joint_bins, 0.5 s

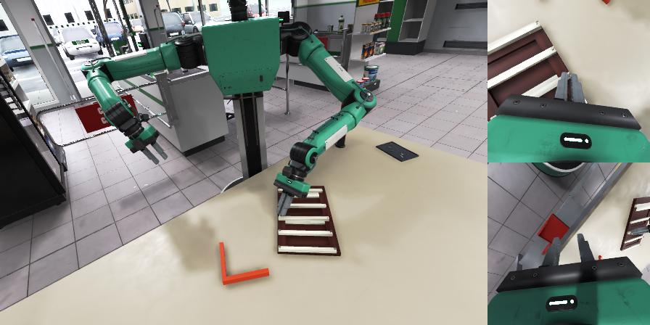R joints 79 77 -94 112 -77 63 -152, 483 -358 189, 0 41 -91, 0 91 41, 33. L joints 49 32 -71 86 53 -47 5, 671 80 43, 41 -43 -80, -73 -68 -1, 6. Torso joints 692. Base. Camera 1260 6 643, -84 -5 -55, 1 99 -11

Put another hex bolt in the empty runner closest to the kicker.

128 128 128 128 128 128 128 75 127 128 128 127 128 129 128 13 128 128 128 128
